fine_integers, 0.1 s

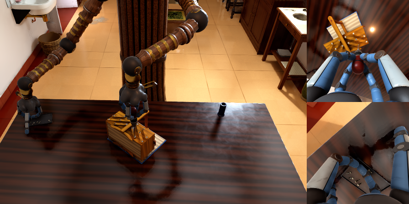R 509 -726 765, 3 -15 -99, -15 98 -15, 0, tips 0 -10 163, 133 0 168, 0 10 163, -136 0 166. L 805 -27 1100, -3 -2 -100, 33 94 -3, 28, tips 0 23 177, 22 0 177, 1 -24 178, -24 0 178. Base. Camera 1720 48 1982, -75 2 -66, 1 100 2
50918,-72648,76549,-2422,31092,-2377,0,0,-973,16299,13330,20,16779,17,978,16267,-13565,-2,16630,80465,-2746,110012,-5211,-30666,329,2775,0,2304,17746,2214,-40,17728,59,-2431,17806,-2391,-42,17778,0,0,0

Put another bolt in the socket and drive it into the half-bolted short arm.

50913,-72641,76546,-2415,31099,-2373,0,0,-758,16148,13230,20,16779,-1,695,16042,-13665,-2,16530,80455,-2736,110133,-5214,-30671,329,1262,-300,-495,15941,-1195,-62,15327,-40,1865,14610,1602,-79,14933,13,13,0
